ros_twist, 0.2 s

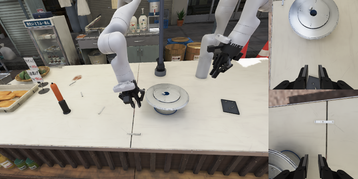R 556 -174 144, -3 21 -98, -4 -98 -21, 22. L 434 224 241, 1 -30 -95, -100 6 -3, 23. Camera 1041 -112 574, -81 -11 -58, -8 99 -8

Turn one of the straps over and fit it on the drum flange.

right_twist: {linear: {x: 0.045, y: 0.010, z: -0.040}, angular: {x: -0.15, y: 0.16, z: -0.90}}
right_gripper: {position: 0.022}
left_twist: {linear: {x: -0.002, y: 0.071, z: 0.024}, angular: {x: -0.11, y: 0.06, z: 0.14}}
left_gripper: {position: 0.023}
